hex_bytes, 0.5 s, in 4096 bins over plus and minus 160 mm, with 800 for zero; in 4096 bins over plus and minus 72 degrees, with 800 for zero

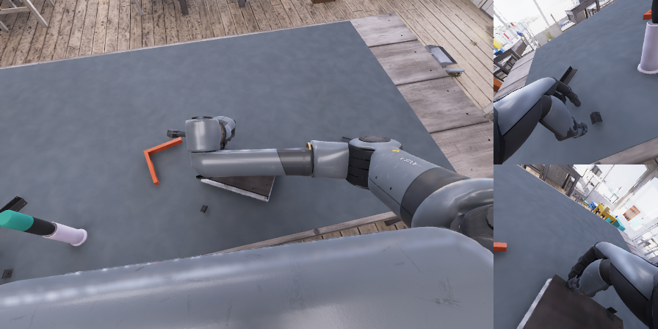R -81 611 394, 0 100 0, 30 0 95, 0, tips 17 38 123, 24 52 124, 6 52 123, -14 43 57. L -686 650 19, 18 98 2, 29 -3 -96, 21, tips 17 -20 124, 26 -72 125, 6 -44 75, -13 -40 67. Base. Camera 695, 0 89 46, 100 0 0

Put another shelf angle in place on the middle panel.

7F981C86480981B7CBFFF800800800800800800800800800800800800800800800800800800C69800800800800800800800800800800800800800800800
